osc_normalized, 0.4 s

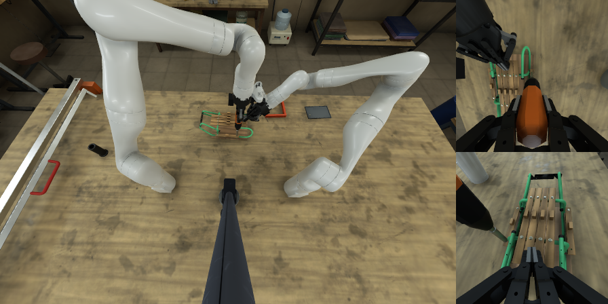R 422 -81 101, -17 70 -69, 99 12 -12, 1. L 343 -35 224, 0 3 -100, -100 0 0, 33. Camera -101 2 803, 41 1 -91, 3 -100 0

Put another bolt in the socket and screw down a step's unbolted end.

[0.000, 0.000, 0.000, 0.000, 0.000, 0.000, 0.86, 0.006, 0.000, -0.039, 0.000, 0.000, 0.000, 0.46]
